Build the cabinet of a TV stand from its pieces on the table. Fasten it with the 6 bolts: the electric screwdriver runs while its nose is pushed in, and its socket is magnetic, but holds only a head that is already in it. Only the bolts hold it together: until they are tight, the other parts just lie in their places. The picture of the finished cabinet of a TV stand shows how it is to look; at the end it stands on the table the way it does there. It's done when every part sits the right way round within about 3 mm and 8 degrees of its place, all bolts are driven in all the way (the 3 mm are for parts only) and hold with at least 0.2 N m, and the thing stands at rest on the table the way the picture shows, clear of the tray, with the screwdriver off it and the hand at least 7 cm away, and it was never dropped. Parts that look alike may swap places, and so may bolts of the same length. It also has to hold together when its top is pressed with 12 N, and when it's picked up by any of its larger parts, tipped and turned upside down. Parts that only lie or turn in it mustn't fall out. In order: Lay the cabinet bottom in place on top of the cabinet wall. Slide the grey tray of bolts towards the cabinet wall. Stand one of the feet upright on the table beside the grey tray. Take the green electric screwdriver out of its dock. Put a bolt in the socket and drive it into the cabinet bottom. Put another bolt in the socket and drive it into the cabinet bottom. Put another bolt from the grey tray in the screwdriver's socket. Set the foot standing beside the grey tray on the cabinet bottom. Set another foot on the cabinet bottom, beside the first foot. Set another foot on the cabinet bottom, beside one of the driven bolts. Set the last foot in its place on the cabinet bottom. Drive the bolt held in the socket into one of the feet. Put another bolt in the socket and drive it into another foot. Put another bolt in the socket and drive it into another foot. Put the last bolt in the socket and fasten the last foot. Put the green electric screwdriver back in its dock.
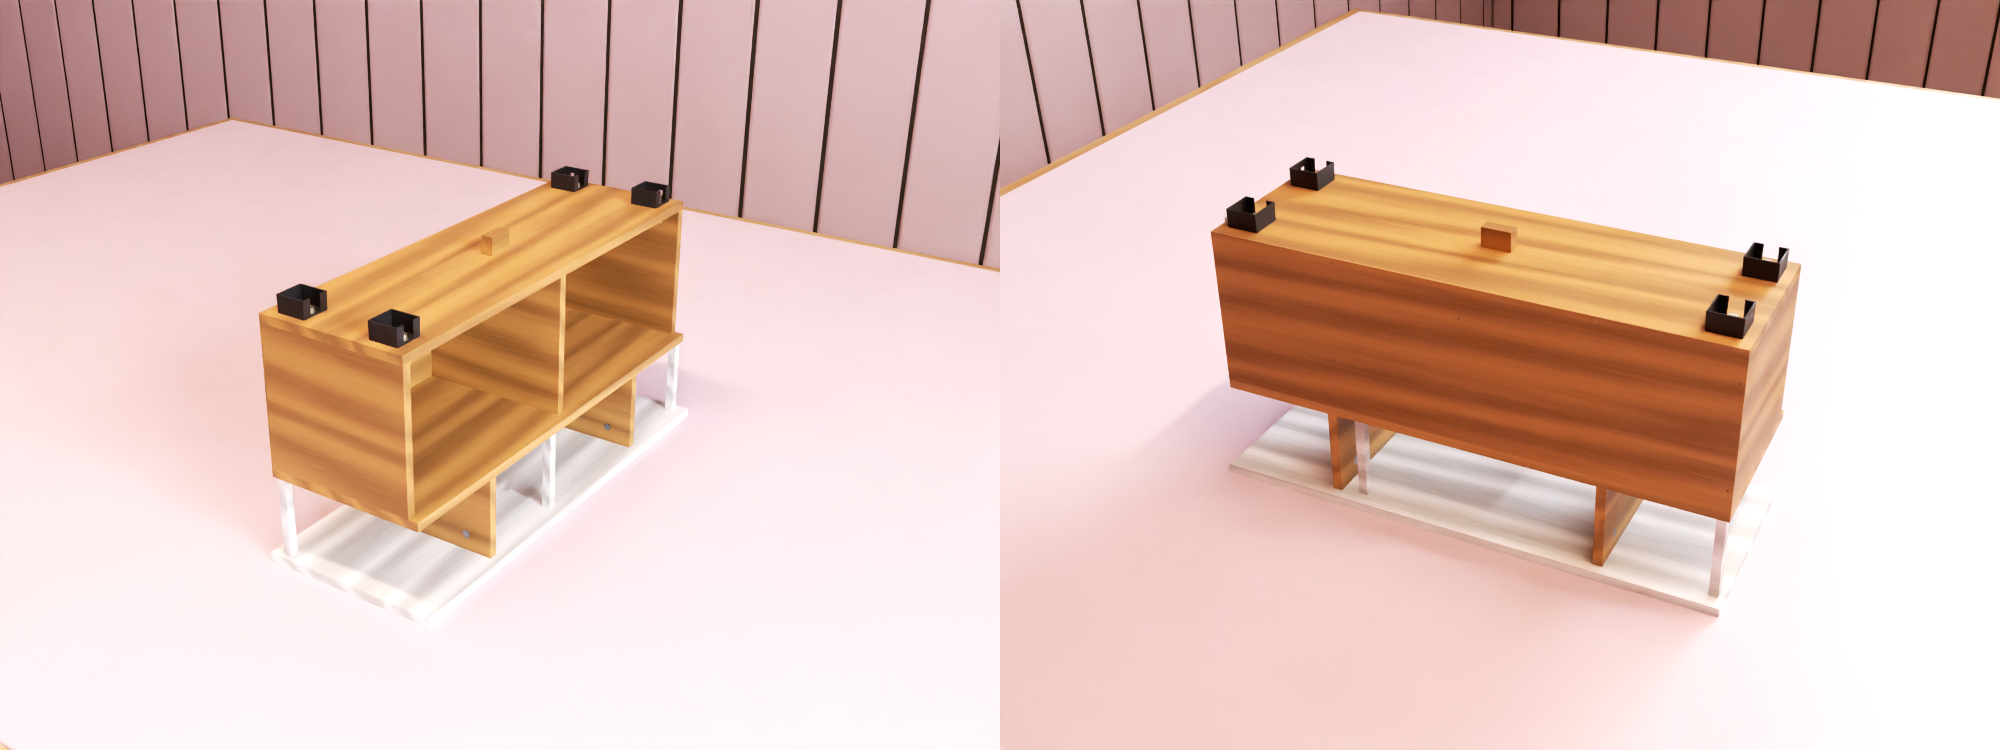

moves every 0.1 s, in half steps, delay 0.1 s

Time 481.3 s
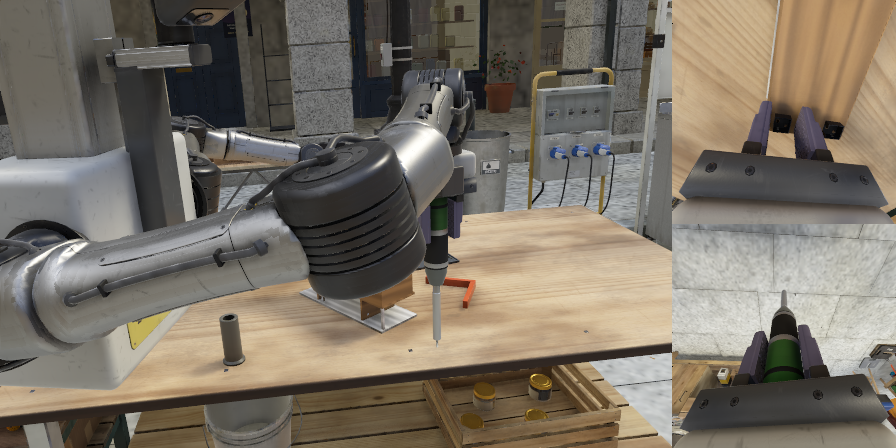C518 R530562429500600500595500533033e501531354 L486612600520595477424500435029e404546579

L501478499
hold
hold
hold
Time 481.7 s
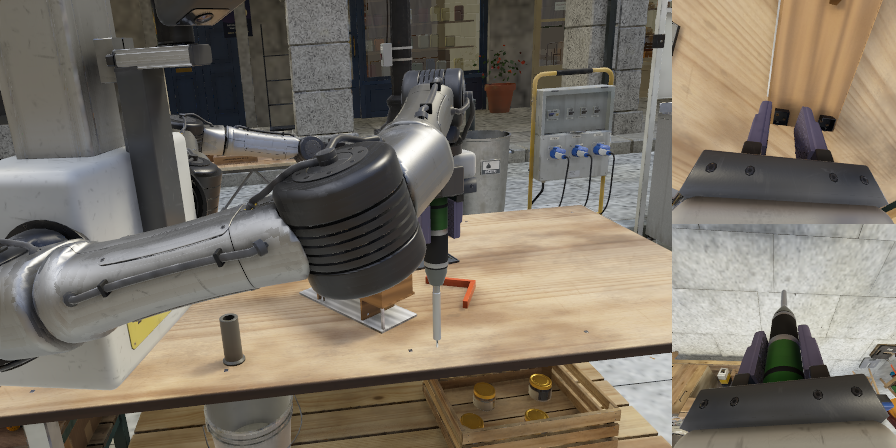C518 R530562429500600500595500533033e501531354 L486607599520595477424500435029e403545579

hold
hold
hold
B499503500
B498508500
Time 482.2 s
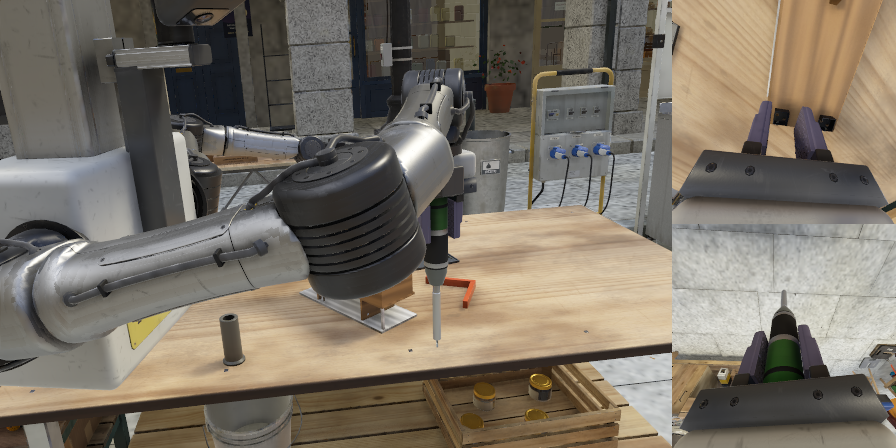C518 R530562429500600500595500533033e501531354 L486607599520595477424500435029e403545579

B496515501
B494523501
B492530501
B490537501
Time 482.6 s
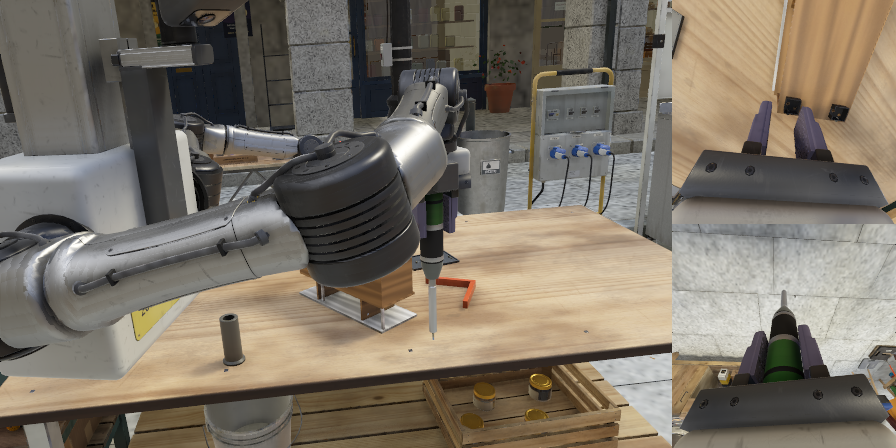C518 R529562436500600500594500533033e501531360 L485608607520595477424500435029e402545585

B489543502
B488549503
B486553503
B485558502
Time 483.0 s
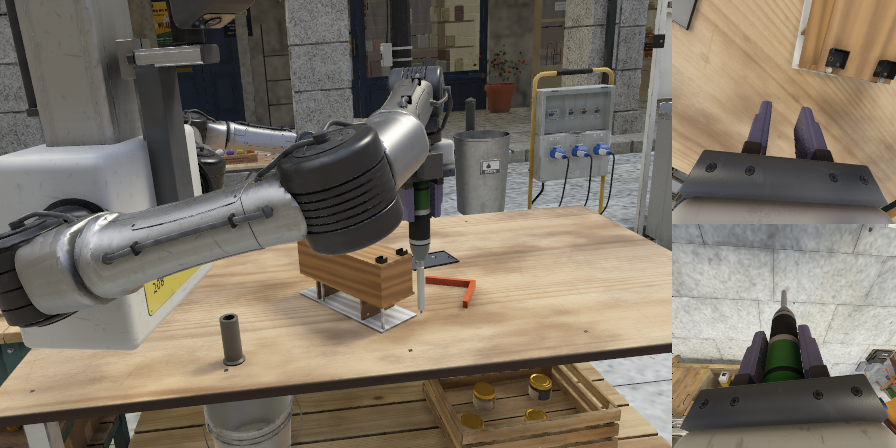C518 R527562456500600500594500533033e499531378 L482608626520595477424500435029e400545603

B484562502
B483566503
B483569503
B483571503
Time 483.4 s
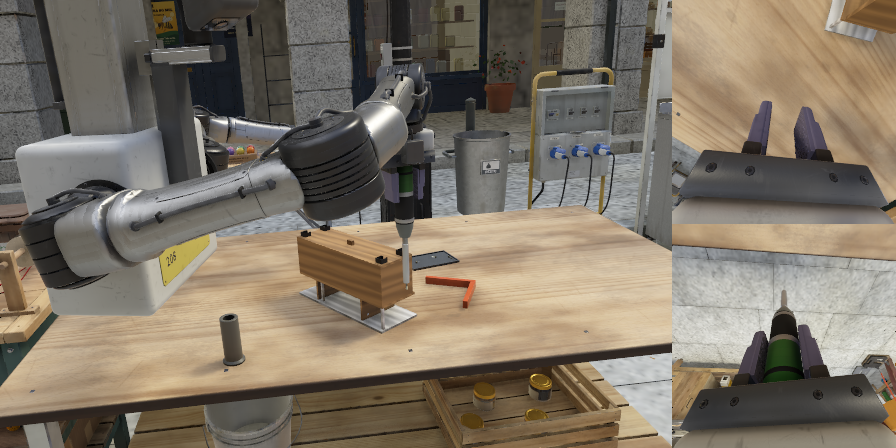C518 R524562484500600500594500534033e497531405 L477608654520595477425500434029e396545629

B482572503
B482573504
B483574503
B483573503
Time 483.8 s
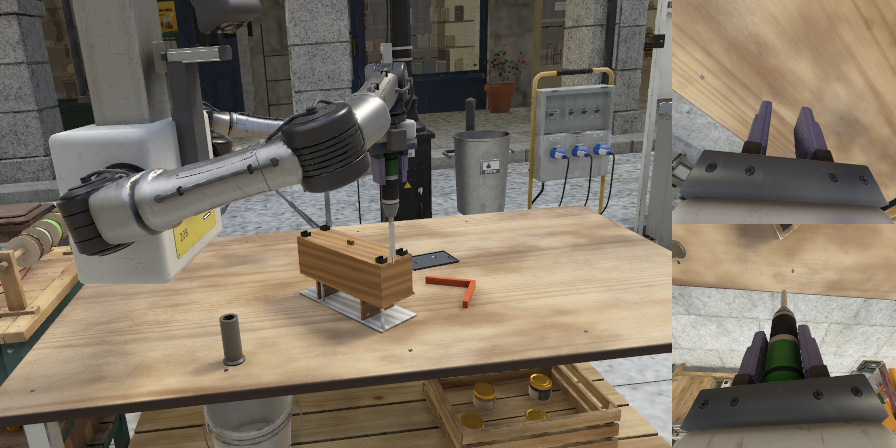C518 R521562516500600500594500535033e495531436 L472608686520595477425500433029e391545659

B483571503
B484569503
B485566503
B485563503
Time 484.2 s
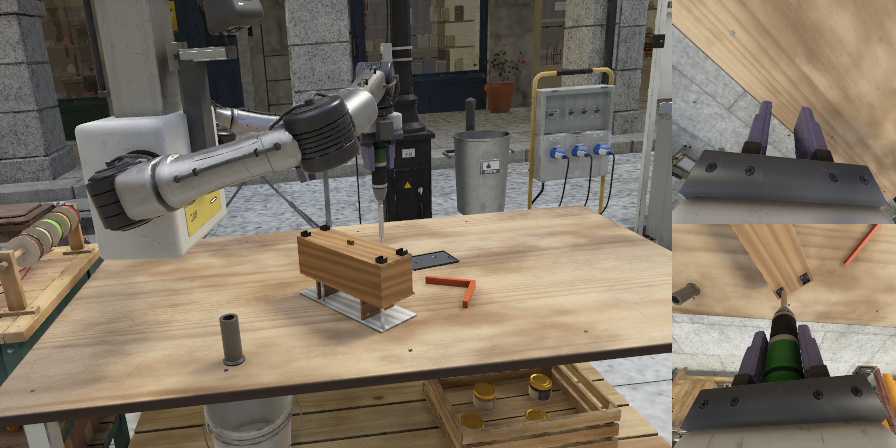C518 R518562548500600500593500536033e492531468 L468607717520595477426500433029e387545690

B486559503
B488554502
B490548502
B491542502
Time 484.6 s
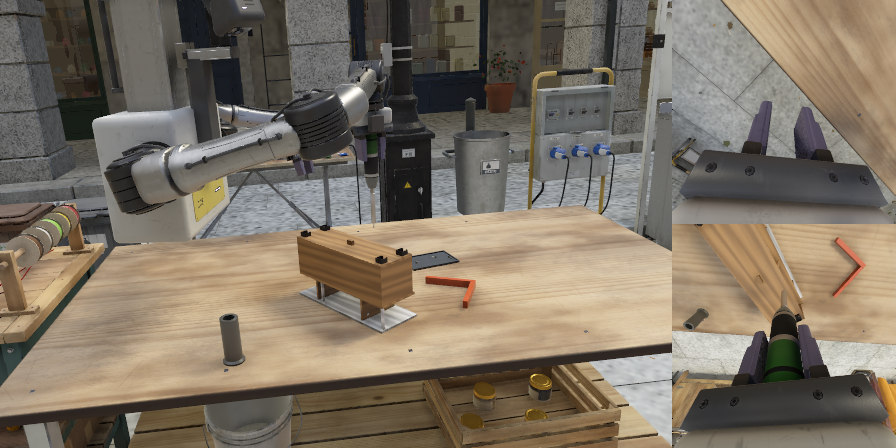C518 R515562573500600500593500536033e490531494 L464607742521595478426500432029e383545715

B492536502
B493530501
B495523501
B497516501
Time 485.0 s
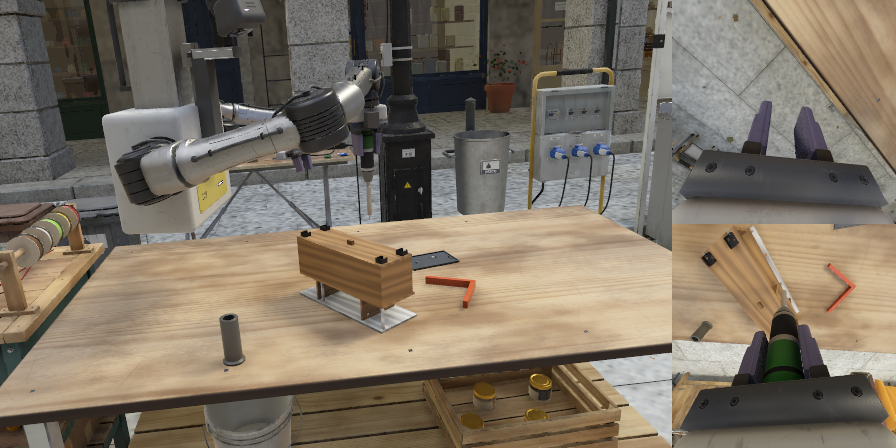C518 R513562589500600500593500537033e489531511 L462607757521595478427500432029e380545731

hold
hold
hold
hold
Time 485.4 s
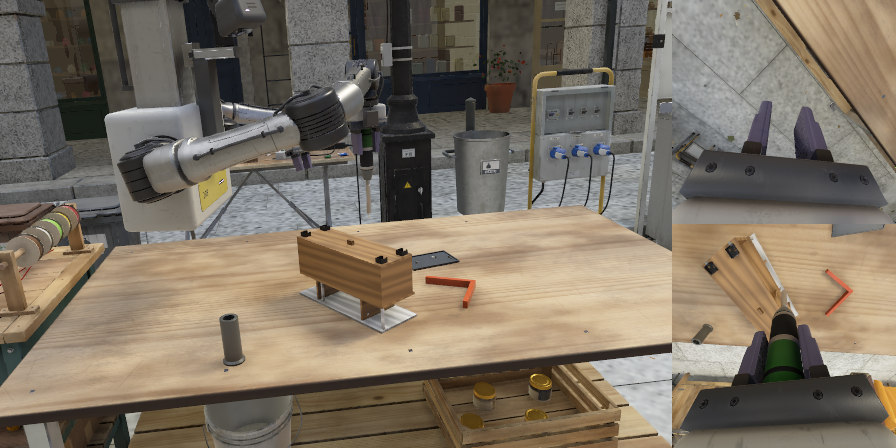C518 R513562591500600500593500537033e488531515 L461607759521595478427500432029e380545735

hold
hold
hold
hold
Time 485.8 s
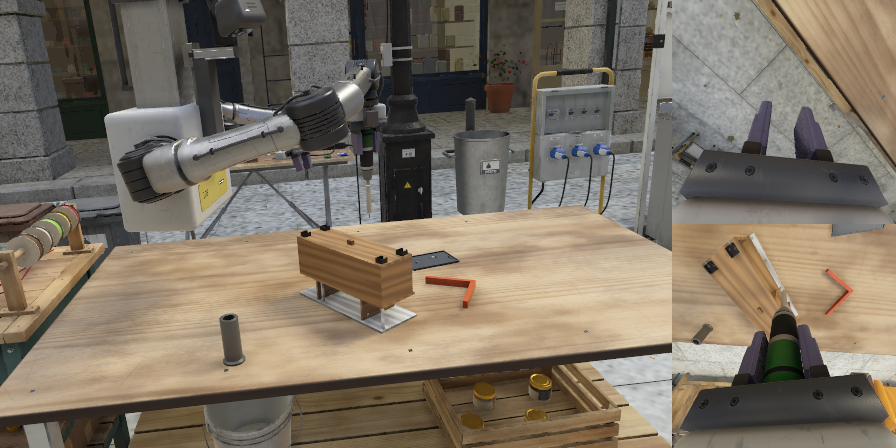C518 R513562591500600500593500537033e488531515 L461607760521595478427500432029e380545735

hold
hold
hold
hold
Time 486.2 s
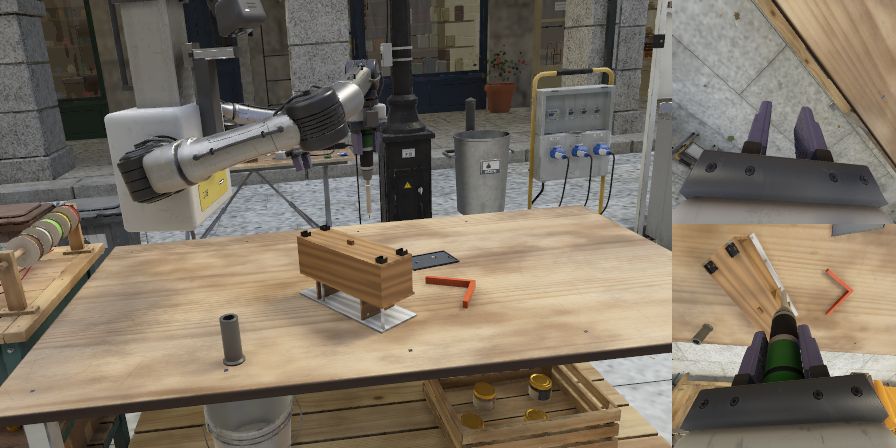C518 R513562591500600500593500537033e488531515 L461607759521595478427500432029e380545735

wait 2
R494498500500502500500 L504500496500498500481
R480494498500506500500 L514502483501494501500
R460490498500510500500 L526506464501486501500
R435484499500516500500 L541510440503478503500
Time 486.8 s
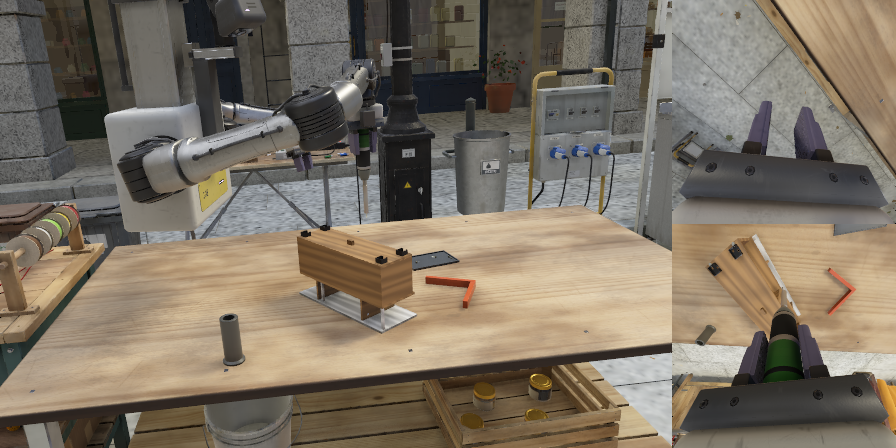C518 R511562591500600500594500534033e488531514 L463608757521595479429500430029e380545735

R415482499500522500500 L552512422503472503500
R402484501500526500500e487472485 L559514415504470504500
R398490505501528501500 L560514414503468506500
R398498508500528503500 L562514412502466504500
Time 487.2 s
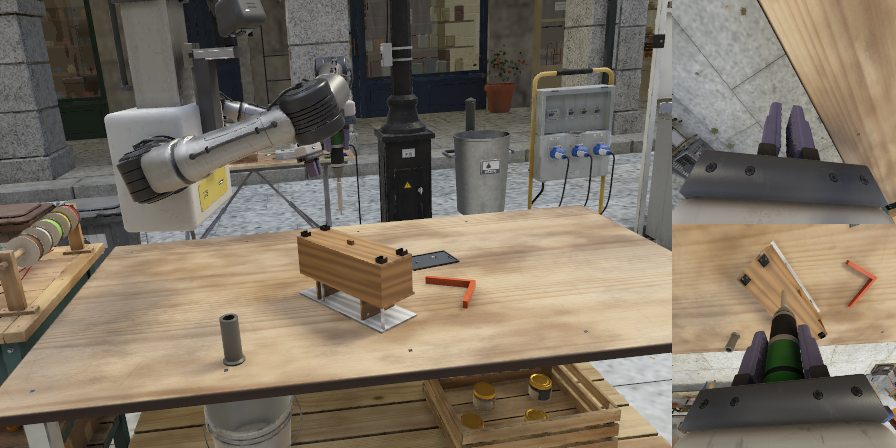C518 R493559591501600500598499519033e486527510 L474611742522597486444500417010e385543737

R405510512500526503500 L563514414502466504500
R425530512500520500500e499488510 L565514412502466504500
R448542508500514500500 L565514412503466506500
R475544503 L563516414503466506500
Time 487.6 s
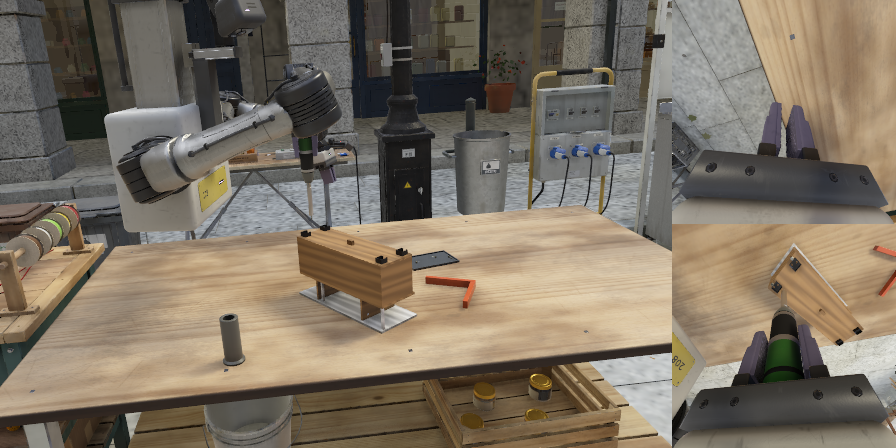C518 R475563593500600501600500502033e485523511 L488613724521597492466500406010e398544740

R492538500 L562516412500468506500
R500526500 L560516414500468506500
R500516500 L560516414500466506500
L562518415500466506500
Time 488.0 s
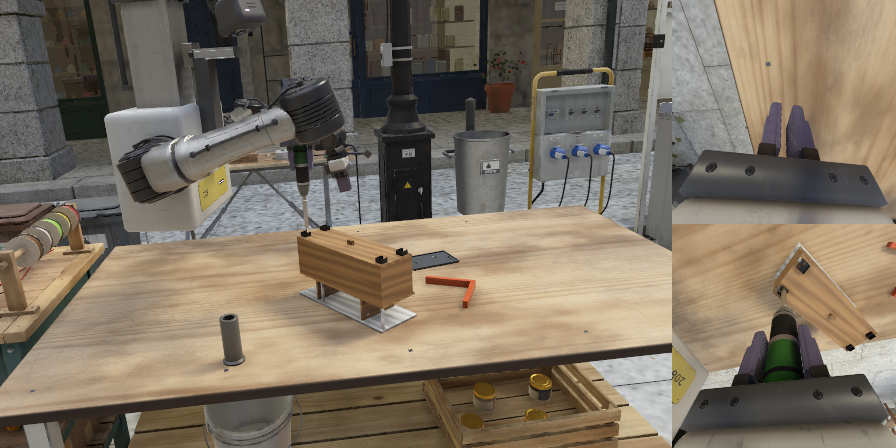C518 R473571593500600501600500501033e486527512 L501617706518598498489500401010e417551741

R500500500 L562518415500466506500
L563520414500468506500
L562520412499468504500e605542460
L562522412499468504500
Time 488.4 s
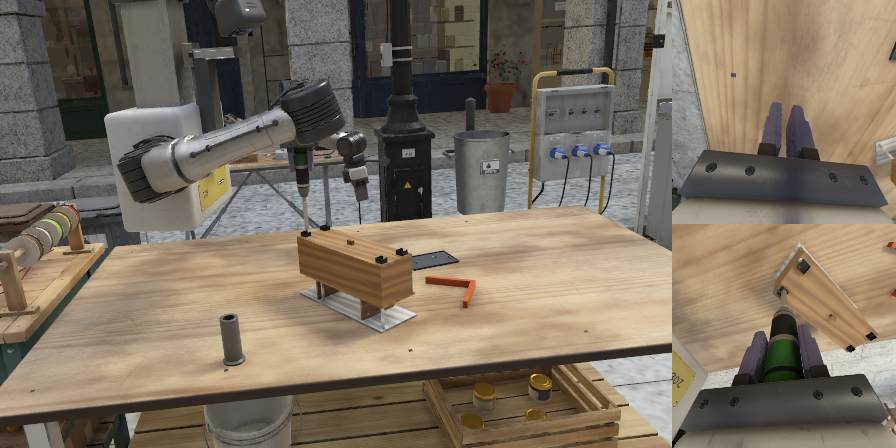C518 R473571593500600501600500501033e487527512 L514621688513599502513500401010e439562737

L560522414499466504500
L560526414497468506500
L560526414497468506500e591534434
L560528414499468504500
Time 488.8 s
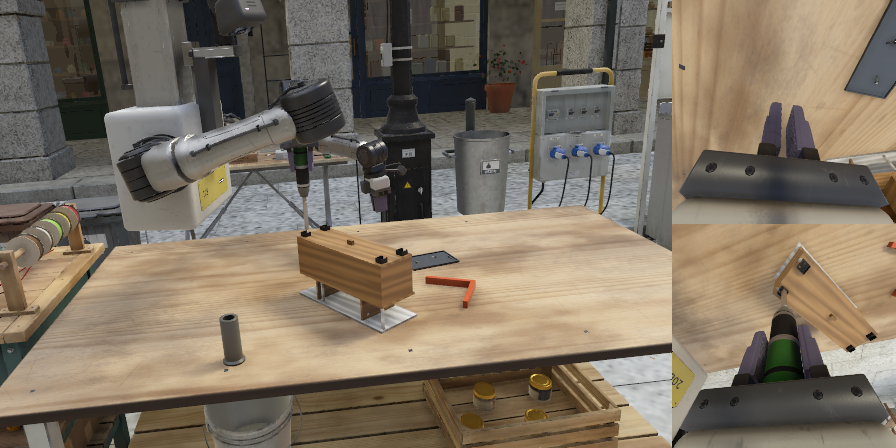C518 R473571593500600501600500501033e487527512 L527626670509600503536499407010e460571726

L560528414499468504500
R500498500500502500500 L560530414496468504500
L559536415496470504500
R500498500 L556544418497470503500
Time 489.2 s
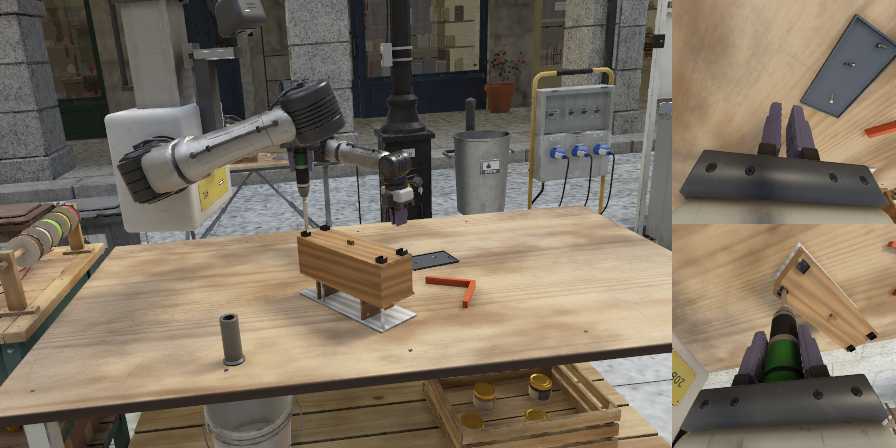C518 R473571593500600501600500500033e487527512 L540632653504600503557500418010e477578710

L551552424497472503500
L544564437497476503500
L533570454499484501500e525530436
L518562476500492500500
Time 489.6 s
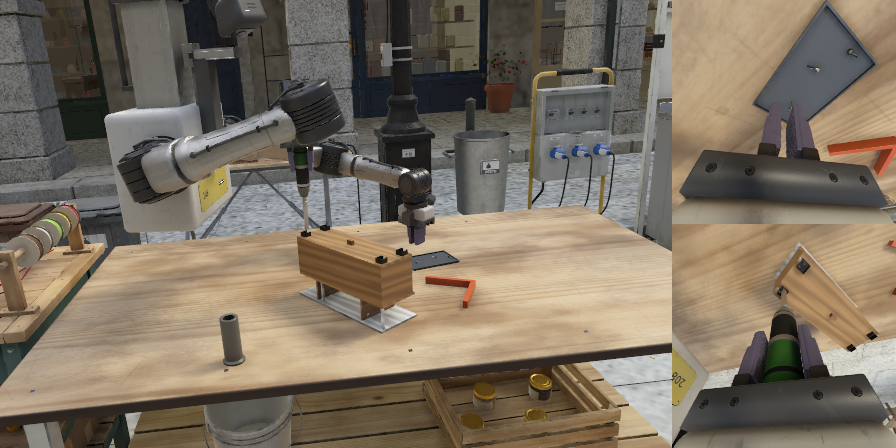C518 R473571593500600501600500500033e487527512 L551644638501600502572501430010e488585693

L506542494
L500522503499500499500
hold
hold
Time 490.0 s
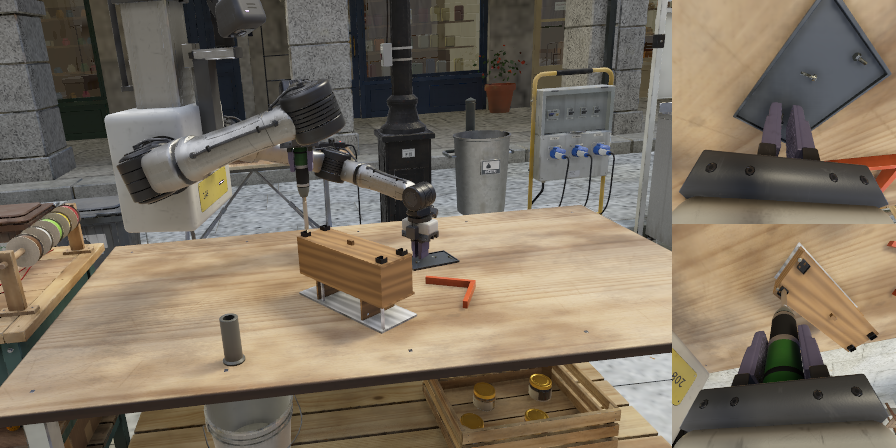C518 R473571593500600501600500500033e487527512 L552651636501600501573500432010e490589687

hold
hold
hold
hold
hold
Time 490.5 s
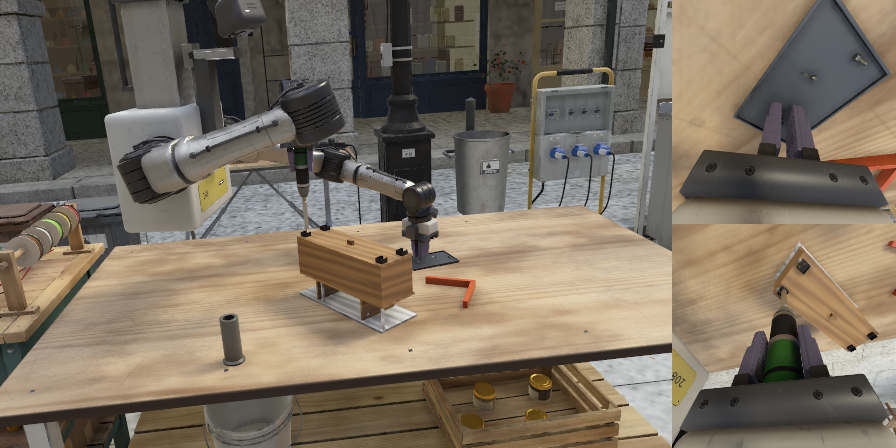C518 R473571593500600501600500500033e487527512 L552651636501600501573500432010e489589687

hold
hold
hold
hold
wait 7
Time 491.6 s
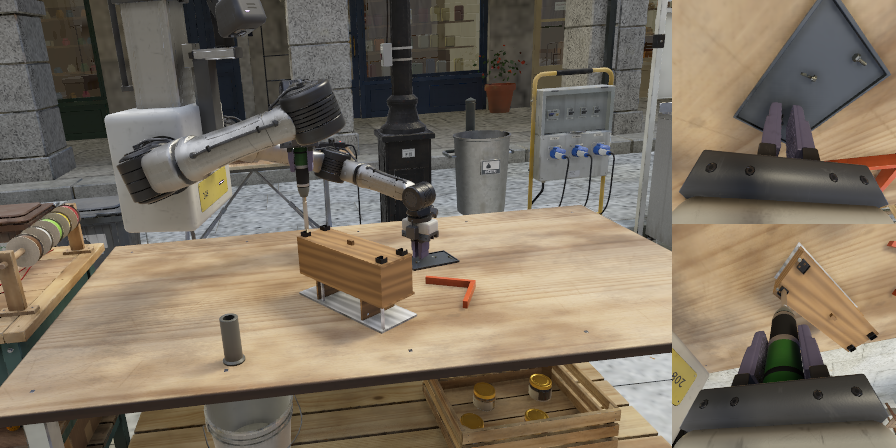C518 R473571593500600501600500500033e487527512 L552651636501600501573500432010e489589687

hold
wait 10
R500500500 L501502501
R500502500 L501508501
R501504499 L500512500500498500500
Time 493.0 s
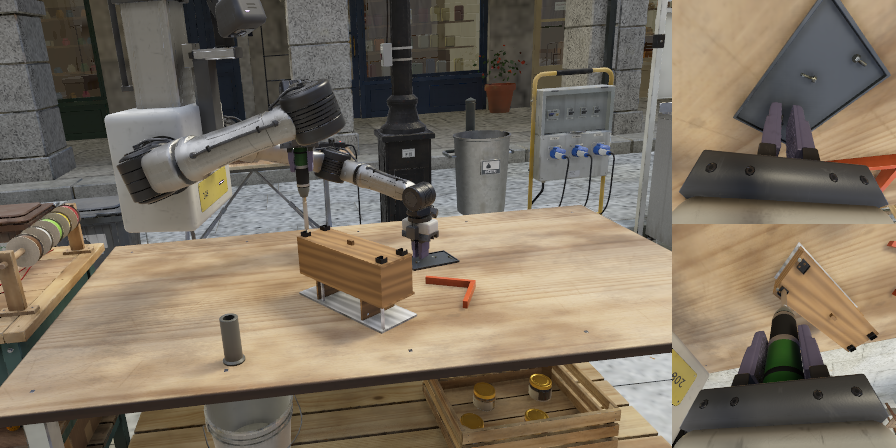C518 R473571593500600501600500500033e487527512 L552652637501600501573500432010e489589687

R501504499 L500516500
R500504500 L500514500
R500504500 L500512500
R500504500 L500510500
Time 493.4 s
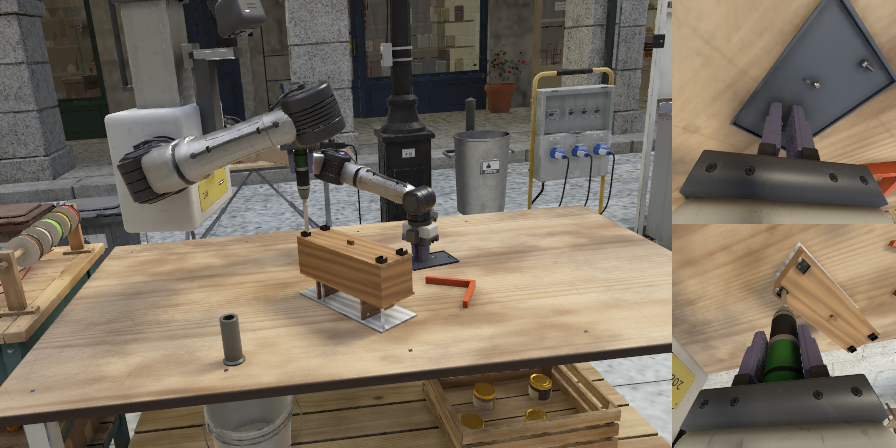C518 R473573593500600501600500500033e487528512 L552655636501600501574500432010e489591687

hold
hold
L500504500500500500490
hold
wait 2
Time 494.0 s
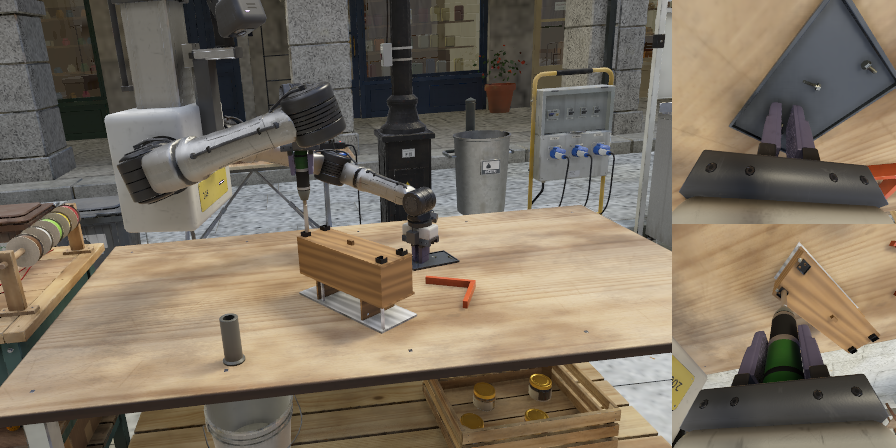C518 R473573593500600501600500500033e487528512 L552655637501600501574500432010e489591686

hold
hold
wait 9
L500500500
R500500500 L500488500
